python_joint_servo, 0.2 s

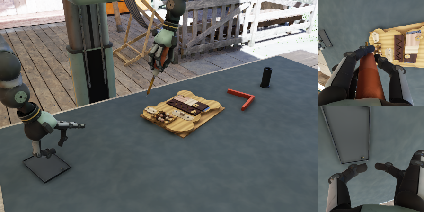R joints 71 50 -104 68 -53 18 -4, 543 -353 70, -1 33 -94, -39 86 31, 16, tips 0 -17 129, 23 100 132, 0 16 131, -23 103 129. L joints 82 46 -98 120 -62 -7 71, 429 99 217, 2 -32 -95, 0 95 -32, 27, tips 0 15 144, 23 0 146, 0 -30 147, -23 -1 146. Torso joints 848. Base. Camera 1332 -454 644, -74 45 -50, 52 85 0
right.servo_j([1.240, 0.878, -1.821, 1.187, -0.922, 0.311, -0.061])
right.gripper.move(0.016)
right.move_thumb(0.000, -0.017, 0.129)
right.move_index(0.023, 0.100, 0.132)
right.move_middle(0.000, 0.016, 0.131)
right.move_ring(-0.023, 0.103, 0.129)
left.servo_j([1.426, 0.804, -1.710, 2.101, -1.086, -0.128, 1.234])
left.gripper.move(0.027)
left.move_thumb(0.000, 0.015, 0.144)
left.move_index(0.023, 0.000, 0.146)
left.move_middle(0.000, -0.030, 0.147)
left.move_ring(-0.023, -0.001, 0.146)
torso.move(0.848)
base.move(0.000, 0.000, 0.000)

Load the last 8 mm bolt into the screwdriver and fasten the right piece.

right.servo_j([1.297, 0.843, -1.914, 1.214, -0.907, 0.249, -0.352])
right.move_index(0.023, 0.103, 0.129)
right.move_ring(-0.023, 0.102, 0.129)
left.servo_j([1.445, 0.918, -1.716, 2.168, -1.144, -0.124, 1.198])
left.gripper.move(0.012)
left.move_thumb(0.000, -0.002, 0.136)
left.move_index(0.023, -0.001, 0.146)
left.move_middle(0.000, -0.002, 0.137)
left.move_ring(-0.023, -0.002, 0.146)
